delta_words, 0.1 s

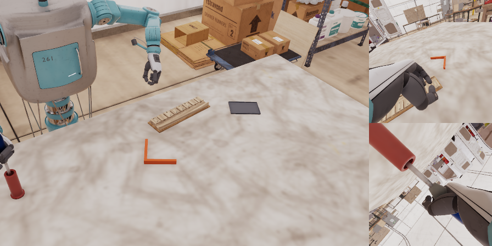R -555 845 767, -8 0 -100, 100 -3 -8, 0, tips 35 63 103, 20 36 69, 5 35 69. L -114 898 1345, -34 91 -24, -59 0 81, 0, tips 18 -36 106, 18 -58 107, 7 -43 74. Base. Camera 1060, 4 64 77, 100 -6 0

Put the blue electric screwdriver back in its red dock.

R down 27 away 1 tipaway 0t499502499i501511486m499509488 L right 0 open 1t500500500i500500500m500500500
